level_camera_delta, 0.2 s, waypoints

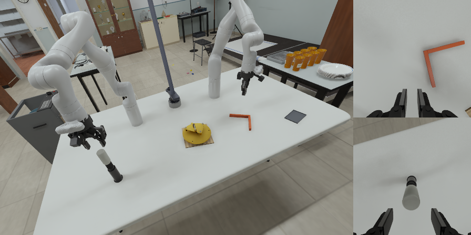R -419 473 467, 0 100 0, -99 0 -11, 60. L 358 580 914, -1 100 0, -51 -1 -86, 17. Camera 749, -9 63 78, 99 14 0

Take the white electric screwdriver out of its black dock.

R500500500 L503500502500500499500
